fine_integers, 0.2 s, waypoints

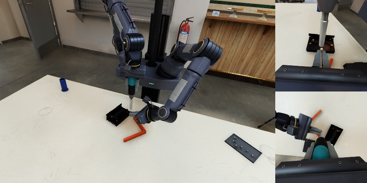R 462 21 1009, 2 1 -100, 19 -98 0, 33. L 467 32 847, -25 -82 -52, -95 30 0, 3. Base. Camera 1037 223 1420, -78 -24 -57, -33 94 6
46240,2099,100875,-31229,-2966,-391,3321,46659,3198,84678,13062,-17816,7393,284,0,0,0

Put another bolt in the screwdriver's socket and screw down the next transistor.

46058,2038,100105,-31261,-2694,-374,19,46662,3209,84676,13066,-17819,7387,0,-2,9,0
